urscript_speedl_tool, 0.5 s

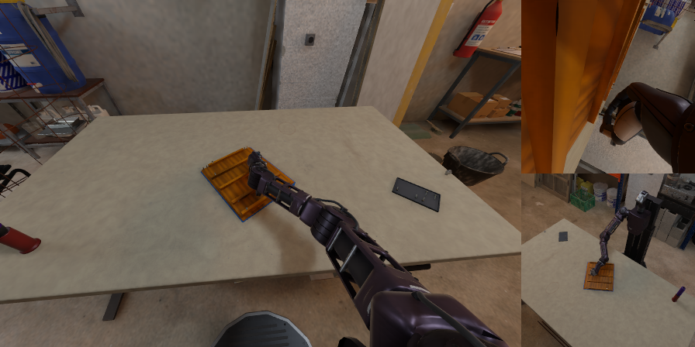R 9 508 574, 55 42 72, -79 0 61, 0, tips 15 34 90, 16 45 92, 6 37 56, -8 35 50, -18 34 45. Base. Head -5 45. Camera 546, 0 71 70, 100 0 0

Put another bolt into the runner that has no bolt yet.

speedl(in_tool([0.004, 0.001, 0.001, 0.00, 0.00, 0.00]), a=5)
rq_move(255)
set_thumb([-0.002, -0.009, 0.002])
set_index([-0.002, 0.010, 0.003])
set_middle([0.000, 0.000, 0.000])
set_ring([0.000, 0.000, 0.000])
set_little([0.000, 0.000, 0.000])
set_base([0.000, 0.000, 0.000])
set_head([0.00, 0.00])
